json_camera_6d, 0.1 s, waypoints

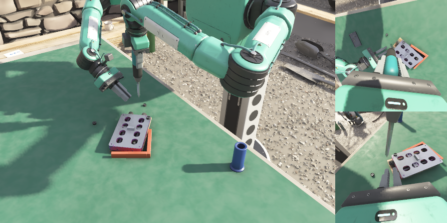R -160 -58 1223, 71 70 6, -39 45 -80, 11. L -102 -172 1068, -6 63 77, 34 74 -58, 33. Base. Camera 1527, 0 -80 -59
{"right": {"position": [-0.160, -0.058, 1.223], "rotation": [0.593, -0.546, -0.593, -0.385, 0.454, -0.803], "gripper": 0.011}, "left": {"position": [-0.102, -0.172, 1.068], "rotation": [0.939, -0.225, 0.261, 0.339, 0.740, -0.581], "gripper": 0.033}, "base": [0.000, 0.000, 0.000]}

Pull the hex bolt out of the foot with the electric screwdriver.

{"right": {"position": [-0.164, -0.094, 1.271], "rotation": [0.302, -0.636, -0.710, -0.714, 0.342, -0.611], "gripper": 0.011}, "left": {"position": [-0.119, -0.226, 1.115], "rotation": [0.867, -0.284, 0.410, 0.495, 0.584, -0.643], "gripper": 0.000}, "base": [0.000, 0.000, 0.000]}
